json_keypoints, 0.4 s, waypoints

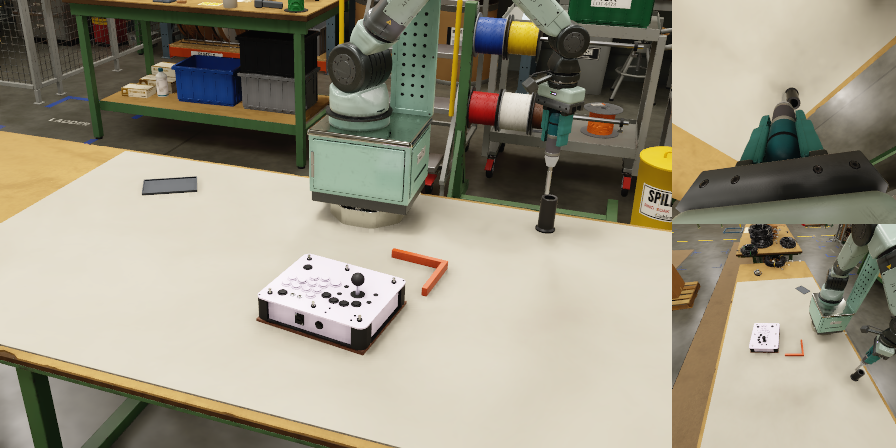R -17 432 252, 0 0 -100, -59 -81 0, 33. Camera 1645 509 829, -84 -31 -45, -34 94 0
{"arm": {"points": [-17.0, 431.9, 372.0, -1.1, 453.9, 252.1, -32.4, 410.8, 251.9]}}

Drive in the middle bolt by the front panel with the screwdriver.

{"arm": {"points": [132.6, 373.5, 368.2, 141.3, 378.6, 248.2, 124.5, 367.6, 248.2]}}
